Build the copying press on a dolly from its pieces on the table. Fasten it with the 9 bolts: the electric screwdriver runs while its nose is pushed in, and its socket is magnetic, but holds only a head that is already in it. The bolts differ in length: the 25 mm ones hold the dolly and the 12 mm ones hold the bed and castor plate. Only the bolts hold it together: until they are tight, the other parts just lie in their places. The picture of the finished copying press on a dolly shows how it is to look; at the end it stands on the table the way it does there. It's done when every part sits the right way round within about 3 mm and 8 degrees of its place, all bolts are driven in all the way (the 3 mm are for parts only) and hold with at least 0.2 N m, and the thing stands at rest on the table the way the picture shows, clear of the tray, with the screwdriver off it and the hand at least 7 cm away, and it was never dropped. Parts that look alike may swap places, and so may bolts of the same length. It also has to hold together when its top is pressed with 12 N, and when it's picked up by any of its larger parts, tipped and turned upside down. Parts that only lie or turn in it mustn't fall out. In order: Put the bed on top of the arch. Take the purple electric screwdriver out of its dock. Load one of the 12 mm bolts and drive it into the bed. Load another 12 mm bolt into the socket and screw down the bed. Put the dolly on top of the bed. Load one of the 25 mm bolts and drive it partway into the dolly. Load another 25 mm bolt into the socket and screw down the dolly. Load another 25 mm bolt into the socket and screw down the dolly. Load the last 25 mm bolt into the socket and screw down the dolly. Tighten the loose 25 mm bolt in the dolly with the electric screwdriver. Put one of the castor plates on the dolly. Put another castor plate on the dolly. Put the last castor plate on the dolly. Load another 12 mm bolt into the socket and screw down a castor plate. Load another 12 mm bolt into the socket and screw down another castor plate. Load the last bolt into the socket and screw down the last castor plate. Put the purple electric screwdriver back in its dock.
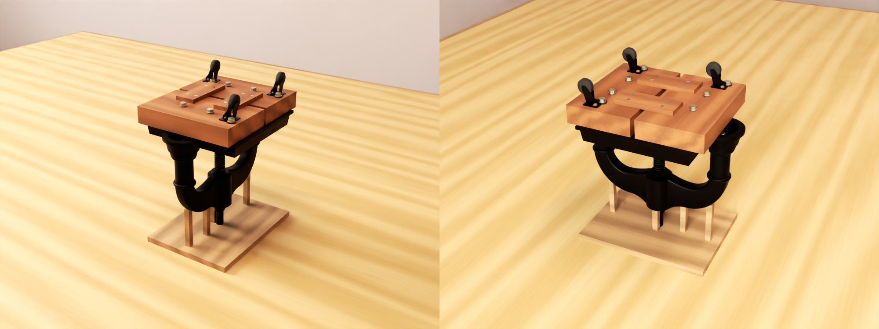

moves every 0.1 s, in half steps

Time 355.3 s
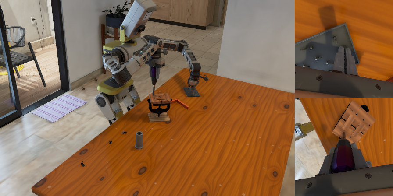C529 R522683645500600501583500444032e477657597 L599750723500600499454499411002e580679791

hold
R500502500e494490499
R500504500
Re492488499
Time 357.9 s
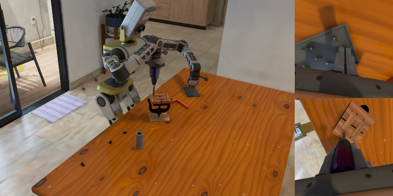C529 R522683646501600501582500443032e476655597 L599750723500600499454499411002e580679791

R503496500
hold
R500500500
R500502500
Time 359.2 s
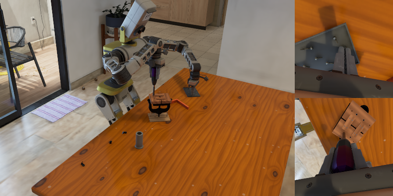C529 R522683646501600501582500443032e477657597 L599750723500600499454499411002e580680791

hold
hold
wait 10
R500500500
R500496500
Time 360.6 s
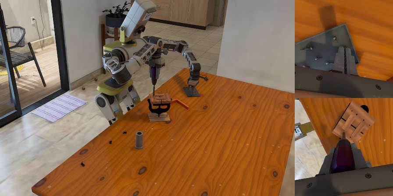C529 R522683646501600501582500443032e477657597 L599750723500600499454499411002e580680791

R500496500
hold
hold
R501502502
R501504502
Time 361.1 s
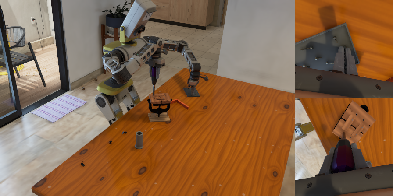C529 R522683646501600501582500443032e477657597 L599750723500600499454499411002e580680791

R500504500
R500502500
hold
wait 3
Re511520501
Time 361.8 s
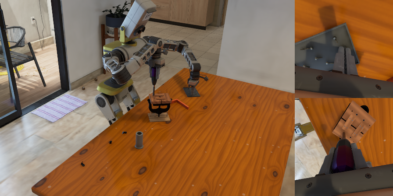C529 R522683646501600501582500443032e477657597 L599750723500600499454499411002e580680791

hold
hold
hold
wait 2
R500504500
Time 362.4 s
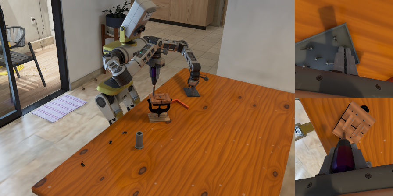C529 R522683646501600501583500443032e478660598 L599750723500600499454499411002e580680791

R500508500
R500514500
R502514499
R502512499
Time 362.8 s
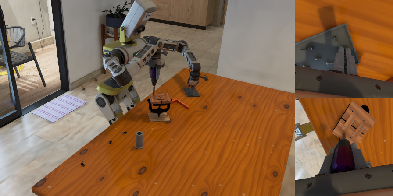C529 R522684646501600501583500444032e478660597 L599750723500600499454499411002e580680791

hold
R500510500
hold
hold
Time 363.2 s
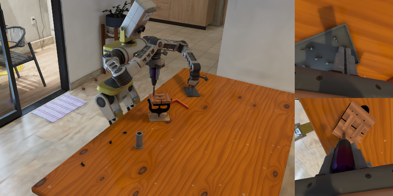C529 R522684646501600500583499444032e478660597 L599750723500600499454499411002e580680791

hold
R502510499
hold
hold
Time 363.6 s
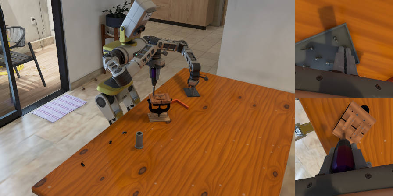C529 R522684646501600501583500444032e478660597 L599750723500600499454499411002e580680791

hold
hold
Re506518501
R500508500
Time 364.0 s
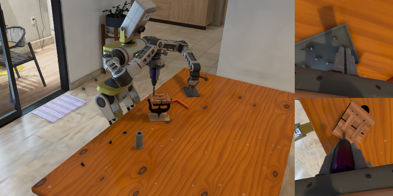C529 R522684646501600501582500443032e479661597 L599750723500600499454499411002e580680791

R500504500
R500498500e493488498
R500494500
R500488500e494480499
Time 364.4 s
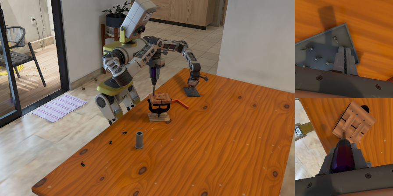C529 R522683646501600501583500444032e478660597 L599750723500600499454499411002e580680791

R500482500
R501472502e497470503
R503472500
R503476500e495474504
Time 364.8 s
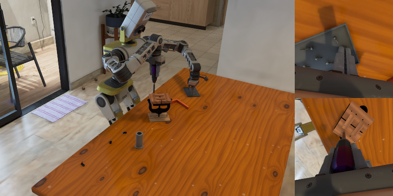C529 R522678646500600501583500443032e478655598 L599750723500600499454499411002e580680791

R500486500
hold
hold
hold
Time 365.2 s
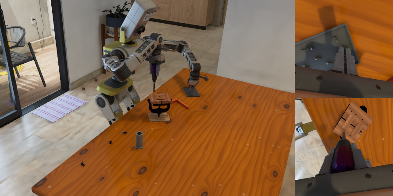C529 R522677646501600501583500444032e477653598 L599750723500600499454499411002e580680791

hold
hold
hold
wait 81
R504496505500498500500 L500500500
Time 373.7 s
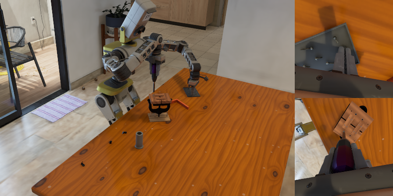C529 R522677646501600501583500444032e477653598 L599750723500600499454499411002e580680791

R510494512500490500500e507482505 L498496501
R518492524500480500500e515466511 L494486499498502501500
R526488541500466500500e528458521 L486476496495510504500
R536486556500452500500e541450531 L474470490490520510500
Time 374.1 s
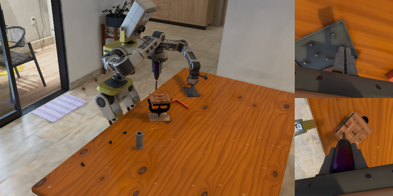C529 R527676652500600501592500461032e481647601 L596747722498600497450496414002e580679792

R546484571500442500500e551440543 L456468484481534518500
R551482580500436500500e556436555 L439466480472546523500
R553482580500432500500e561454561 L423468476465556526500
R552480579502432499500e562468563 L416468471458562527500
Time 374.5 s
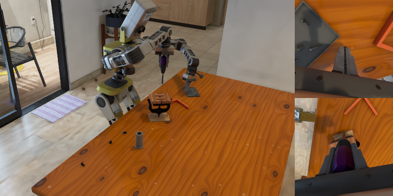C529 R538672669499600500600501509032e493636612 L582740717476595480425469441002e578678797

R552478576502434499500e559468565 L414466468452562527500
R553478573502436499500 L416462468445558522500
R549488569502440499500 L422456468440552518500
R540498558500448500500 L431450469435546515500
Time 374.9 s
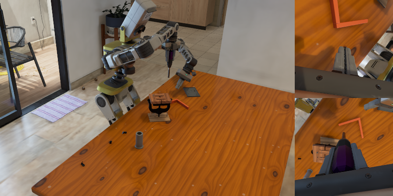C529 R549669685499600501585500552032e506632626 L565731710450577459418444494002e575680802

R527504542499462498500 L438444468430538509500
R517508527500476497500 L448440468427530503500
R509510514 L456438466423524498500
R504510505500498500500 L469442469421516495500
